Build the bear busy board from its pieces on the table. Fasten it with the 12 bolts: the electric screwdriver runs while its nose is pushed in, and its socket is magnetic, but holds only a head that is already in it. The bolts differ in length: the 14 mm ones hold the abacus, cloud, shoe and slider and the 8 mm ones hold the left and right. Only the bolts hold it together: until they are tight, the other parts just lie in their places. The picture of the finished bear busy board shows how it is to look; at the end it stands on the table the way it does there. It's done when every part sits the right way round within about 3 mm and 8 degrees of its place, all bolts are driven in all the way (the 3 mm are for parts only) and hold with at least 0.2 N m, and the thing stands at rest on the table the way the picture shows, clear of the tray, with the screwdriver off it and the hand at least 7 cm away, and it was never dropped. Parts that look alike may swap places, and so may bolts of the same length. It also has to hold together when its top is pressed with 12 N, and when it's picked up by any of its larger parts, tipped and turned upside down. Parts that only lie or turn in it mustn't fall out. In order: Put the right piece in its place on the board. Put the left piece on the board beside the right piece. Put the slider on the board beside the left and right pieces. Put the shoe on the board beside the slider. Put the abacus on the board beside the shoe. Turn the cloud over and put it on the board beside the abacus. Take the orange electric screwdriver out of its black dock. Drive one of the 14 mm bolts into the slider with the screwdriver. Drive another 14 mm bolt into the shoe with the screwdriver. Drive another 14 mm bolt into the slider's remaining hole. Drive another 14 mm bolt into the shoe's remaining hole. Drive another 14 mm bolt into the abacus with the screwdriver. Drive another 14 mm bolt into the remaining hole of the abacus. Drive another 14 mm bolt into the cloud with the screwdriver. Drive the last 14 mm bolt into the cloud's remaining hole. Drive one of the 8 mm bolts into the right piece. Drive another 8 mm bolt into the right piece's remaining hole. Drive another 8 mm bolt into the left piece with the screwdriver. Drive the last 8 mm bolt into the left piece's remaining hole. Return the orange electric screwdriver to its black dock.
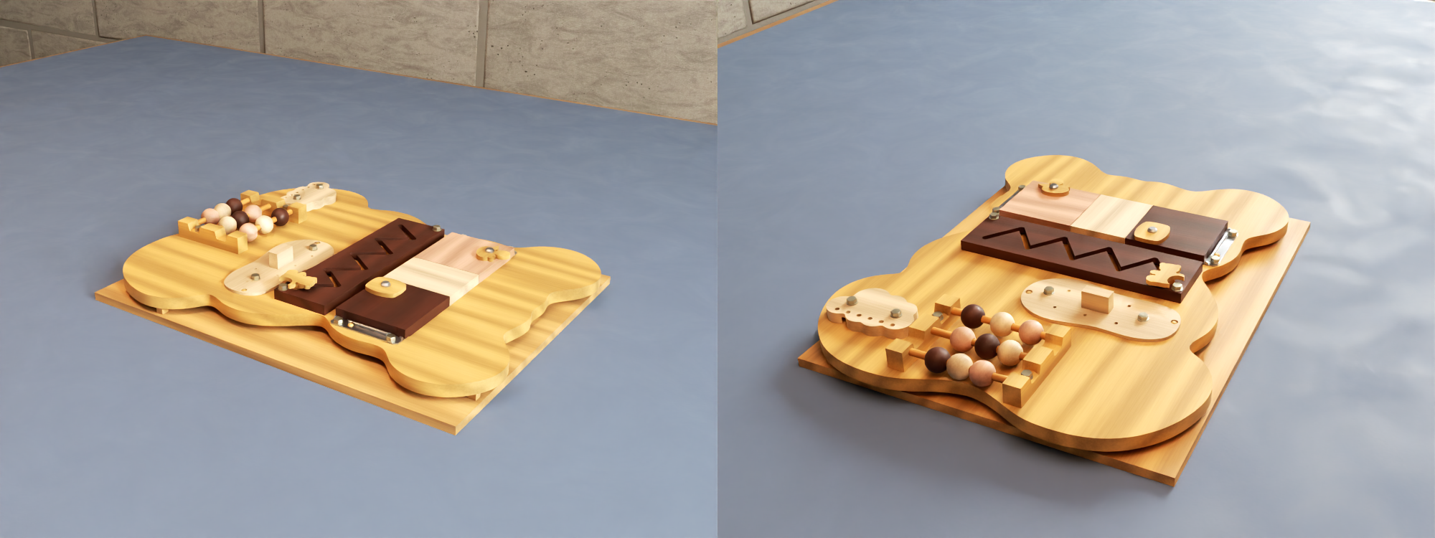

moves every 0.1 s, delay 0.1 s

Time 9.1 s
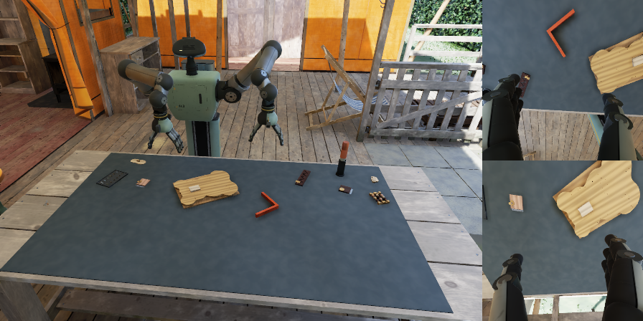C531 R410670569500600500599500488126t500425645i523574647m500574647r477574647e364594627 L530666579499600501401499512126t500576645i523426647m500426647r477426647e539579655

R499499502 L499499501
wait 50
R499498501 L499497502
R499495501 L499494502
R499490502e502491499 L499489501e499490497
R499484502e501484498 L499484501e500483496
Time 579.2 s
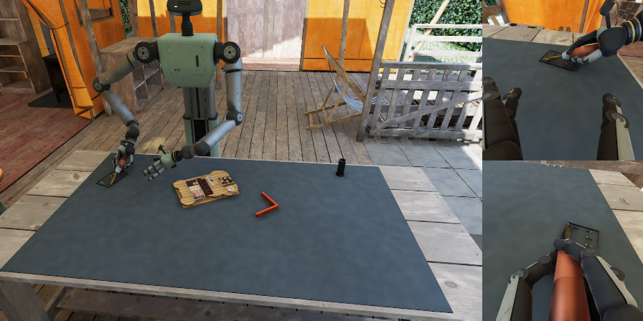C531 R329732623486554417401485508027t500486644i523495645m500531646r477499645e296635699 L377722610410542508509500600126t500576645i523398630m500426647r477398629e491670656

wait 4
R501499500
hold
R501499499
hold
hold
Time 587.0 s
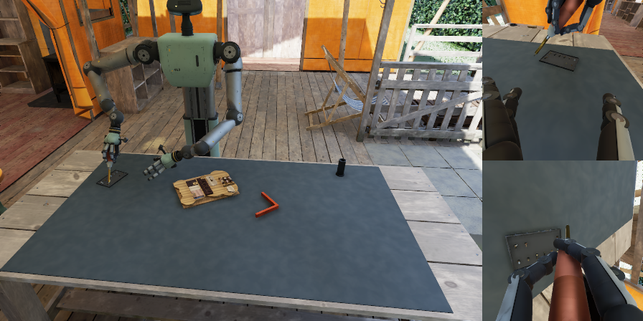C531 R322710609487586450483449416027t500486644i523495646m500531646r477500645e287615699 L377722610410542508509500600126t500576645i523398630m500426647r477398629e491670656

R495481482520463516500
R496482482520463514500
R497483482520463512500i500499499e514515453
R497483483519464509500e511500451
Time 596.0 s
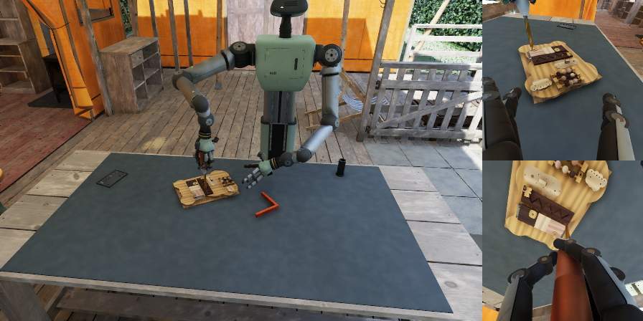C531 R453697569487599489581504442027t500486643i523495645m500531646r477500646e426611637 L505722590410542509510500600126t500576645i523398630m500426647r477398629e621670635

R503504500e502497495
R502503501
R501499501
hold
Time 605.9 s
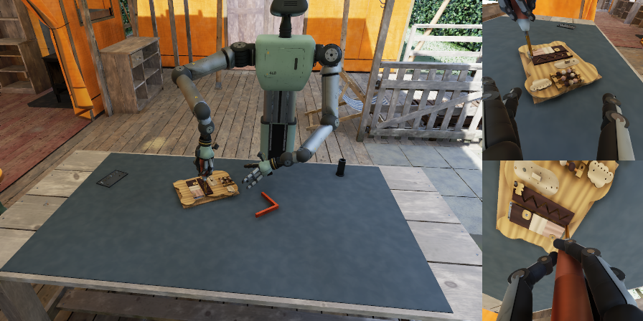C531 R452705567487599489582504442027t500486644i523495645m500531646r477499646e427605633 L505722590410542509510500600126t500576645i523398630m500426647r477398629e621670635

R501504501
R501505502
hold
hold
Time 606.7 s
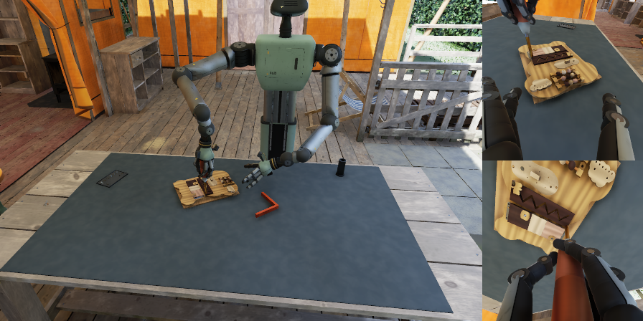C531 R452706567488599489582504442027t500486644i523495645m500531646r477499646e427605633 L505722590410542509510500600126t500576645i523398630m500426647r477398629e620670635

hold
hold
hold
hold
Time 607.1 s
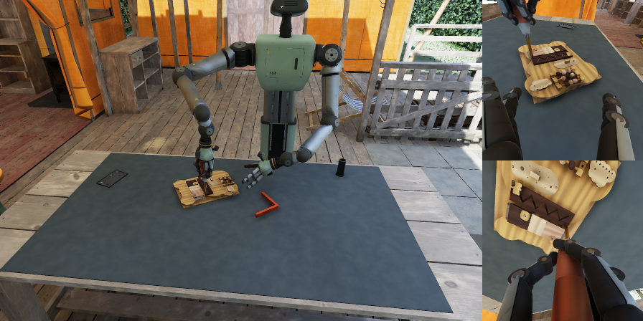C531 R452707567488599488582504442027t500486644i523495645m500531646r477499646e427605633 L505722590410542509510500600126t500576645i523398630m500426647r477398629e620670635

R501504502
hold
hold
hold
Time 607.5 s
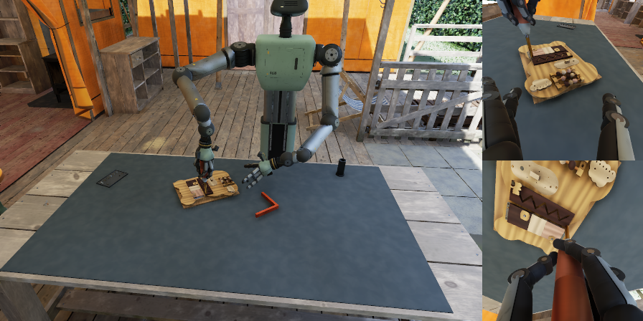C531 R452707567488599488582504442027t500486643i523495645m500531646r477499646e427605633 L506722590410542509510500600126t500576645i523398630m500426647r477398629e620670635

hold
R502504502
hold
R501504502
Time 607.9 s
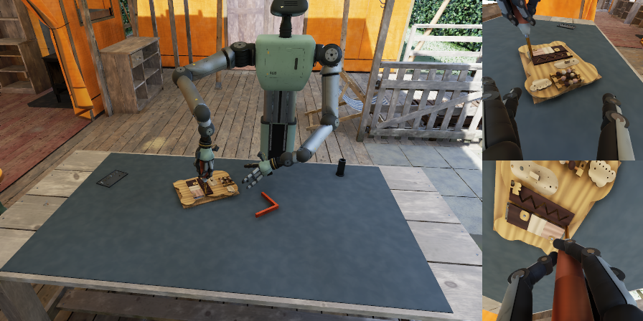C531 R452707567487599488582504442027t500486643i523495645m500531646r477499646e427606633 L505722590410542509510500600126t500576645i523398630m500426647r477398629e620670635

hold
hold
hold
hold
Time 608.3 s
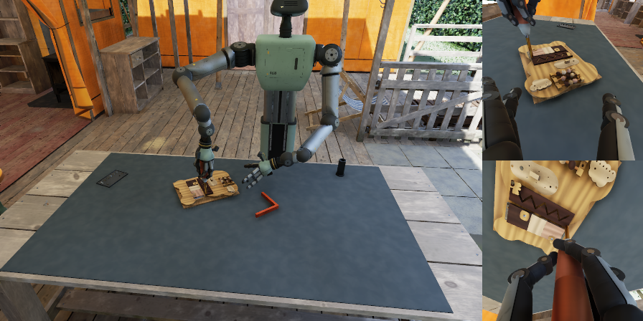C531 R452707567488599488582504442027t500486643i523495645m500531646r477499646e427606633 L505722590410542509510500600126t500576645i523398630m500426647r477398629e620670635

R501504502
hold
Rr500497499
R502504502
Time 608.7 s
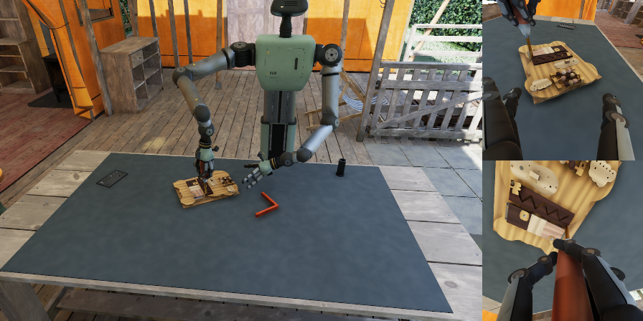C531 R452707567488599488582504442027t500486643i523495645m500531646r477499646e427606633 L505722590410542509510500600126t500576645i523398630m500426647r477398629e620670635

hold
R501504502
hold
R501504502
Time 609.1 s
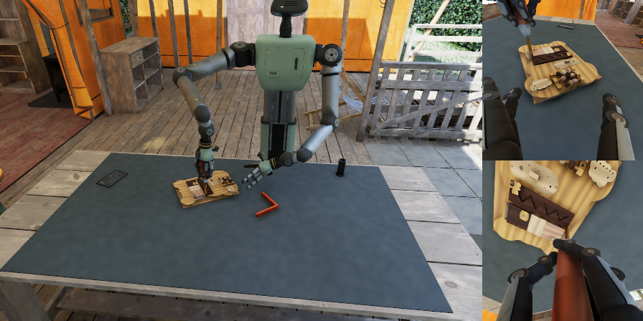C531 R452708567487599488582504442027t500486644i523495645m500531646r477499646e427606633 L505722590410542509510500600126t500576645i523398630m500426647r477398629e620670635

hold
hold
R501504502
hold
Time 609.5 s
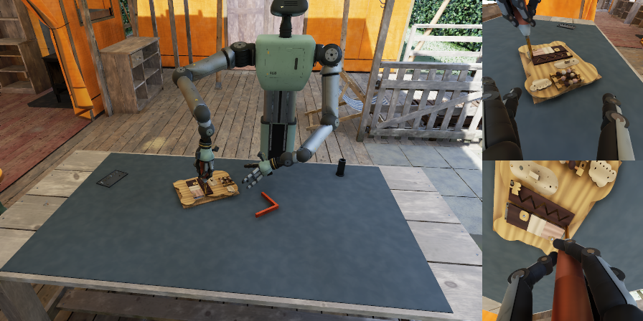C531 R452708567488599488582504442027t500486644i523495645m500531646r477499646e427606633 L505722590410542509510500600126t500576645i523398630m500426647r477398629e620670635

R501504502
hold
hold
R501505502
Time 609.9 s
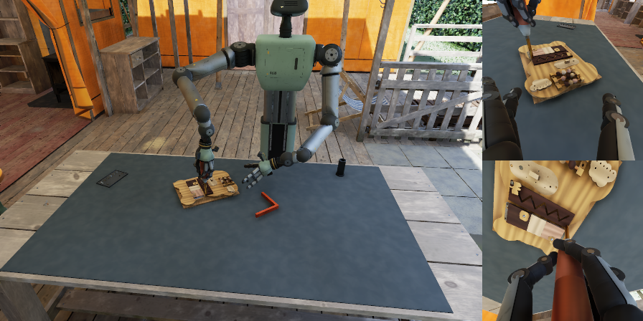C531 R452708567488599488582504442027t500486644i523495645m500531646r477499646e427606633 L505722590410542509510500600126t500576645i523398630m500426647r477398629e620670635

hold
R501504502
hold
hold
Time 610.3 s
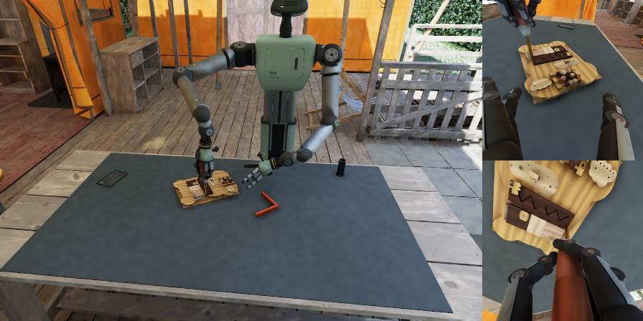C531 R452708567488599488582504442027t500486643i523493644m500531646r477499646e427606633 L506722590410542509510500600126t500576645i523398630m500426647r477398629e620670635

Ri500504502
R502504502i500503502
Rr500499499
R501504502i500502501
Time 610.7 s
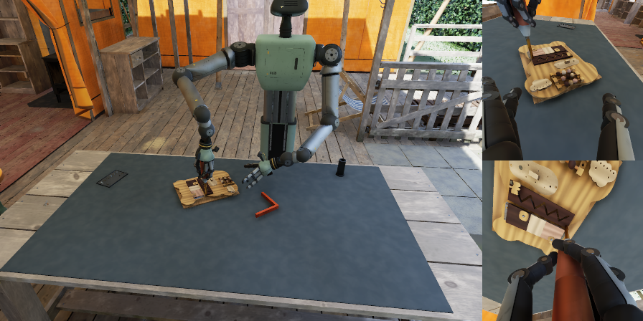C531 R452708567487599488582504442027t500486644i523494645m500531646r477498645e427606633 L505722590410542509510500600126t500576645i523398630m500426647r477398629e620670635

hold
hold
hold
Rr500500501
hold
hold
R501505502r500499499
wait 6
Re512572524
hold
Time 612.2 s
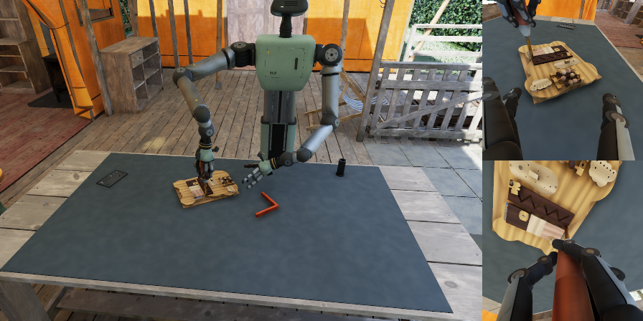C531 R453708566487598488582504443027t500485644i523493644m500530646r477498645e428610633 L505722590410542509510500600126t500576645i523398630m500426647r477398629e620670635

R497504505t500525486i500492494m500472494r500490494
Rm500473494r500491494
hold
Ri500496497m500471492r500496497
